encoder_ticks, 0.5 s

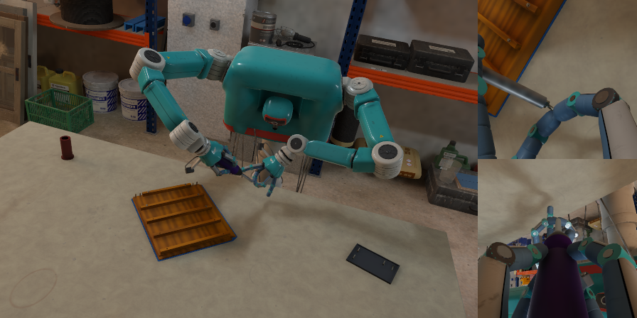R joints 93 54 -101 93 -25 65 37, 395 -116 193, -49 57 -66, -83 -5 56, 29, tips 0 -21 123, 21 0 122, 0 22 122, -21 0 122. L joints 67 35 -87 128 -149 55 -36, 320 -27 88, 26 -60 -76, -91 -41 0, 0, tips 0 5 111, 83 0 118, 0 -5 111, -83 0 118. Torso joints 424. Base. Camera 1486 69 915, -84 -12 -53, -21 97 12
3104,2665,899,3103,1761,2788,2469,29,0,-21,123,21,0,122,0,22,122,-21,0,122,2816,2451,1057,3508,358,2677,1636,0,0,5,111,83,0,118,0,-5,111,-83,0,118,424,0,0,2048

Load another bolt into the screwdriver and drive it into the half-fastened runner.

3095,2663,912,3103,1750,2790,2427,14,1,2,109,-13,1,99,7,-11,100,9,1,104,2816,2451,1057,3508,358,2678,1636,0,0,3,110,83,0,118,0,1,106,-82,0,119,424,0,0,2048
